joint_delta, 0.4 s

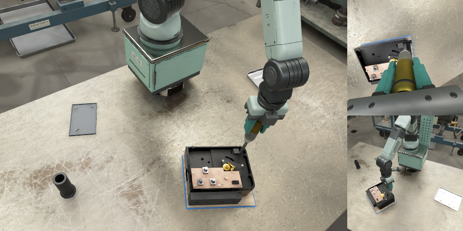R joints -21 36 -26 105 25 45 13, 474 -8 220, -1 4 -100, 52 85 3, 34. Camera 662 -489 829, -46 40 -80, 57 82 8

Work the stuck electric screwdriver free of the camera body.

R503498502500503501497490
